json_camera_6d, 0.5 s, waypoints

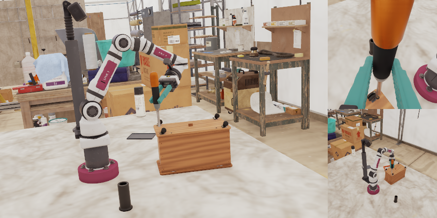R -31 -36 1467, -44 67 -60, -83 -3 56, 29. Camera 608, -8 -97 -22
{"arm": {"position": [-0.031, -0.036, 1.467], "rotation": [-0.356, -0.744, -0.565, -0.825, -0.033, 0.564], "gripper": 0.029}}

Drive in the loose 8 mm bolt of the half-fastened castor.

{"arm": {"position": [-0.030, -0.019, 1.472], "rotation": [-0.355, -0.744, -0.565, -0.825, -0.034, 0.564], "gripper": 0.000}}
